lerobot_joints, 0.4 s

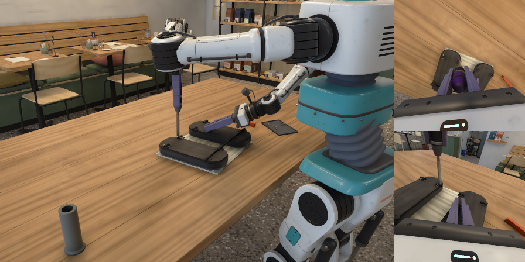R joints 68 3 -120 88 -16 -46 -73, 486 181 59, 63 64 -43, 71 -70 0, 7. L joints 79 54 -75 92 83 -96 -89, 496 315 189, 1 0 -100, 81 -59 0, 32. Torso joints 387. Base. Camera -483 880 565, 76 -51 -40, -55 -83 0
{"right_j1.pos": 68.3, "right_j2.pos": 3.1, "right_j3.pos": -119.9, "right_j4.pos": 87.8, "right_j5.pos": -15.7, "right_j6.pos": -45.5, "right_j7.pos": -72.9, "right_grip.pos": 6, "left_j1.pos": 79.1, "left_j2.pos": 53.8, "left_j3.pos": -75.5, "left_j4.pos": 92.5, "left_j5.pos": 83.3, "left_j6.pos": -95.8, "left_j7.pos": -88.7, "left_grip.pos": 25, "t1.pos": 386.9, "forward.pos": 0.0, "left.pos": 0.0, "turn_left.pos": 0.0}

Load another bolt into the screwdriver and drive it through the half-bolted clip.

{"right_j1.pos": 68.3, "right_j2.pos": 3.0, "right_j3.pos": -120.1, "right_j4.pos": 87.4, "right_j5.pos": -14.7, "right_j6.pos": -45.3, "right_j7.pos": -73.1, "right_grip.pos": 7, "left_j1.pos": 78.9, "left_j2.pos": 53.7, "left_j3.pos": -75.5, "left_j4.pos": 92.5, "left_j5.pos": 83.2, "left_j6.pos": -95.7, "left_j7.pos": -88.5, "left_grip.pos": 0, "t1.pos": 386.7, "forward.pos": 0.0, "left.pos": 0.0, "turn_left.pos": 0.0}
